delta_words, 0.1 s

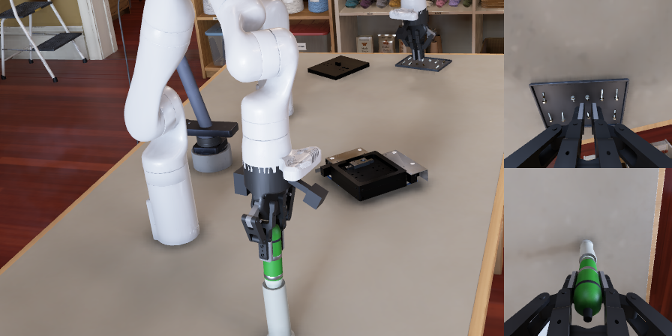R -45 659 1060, -6 100 -3, -50 -6 -86, 31. L 425 809 2322, 8 99 9, -75 0 66, 9. Camera 851, -5 44 90, 99 12 0

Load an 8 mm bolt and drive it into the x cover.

R right 0 tipaway 0 close 31 L down 1 tipaway 0 open 1
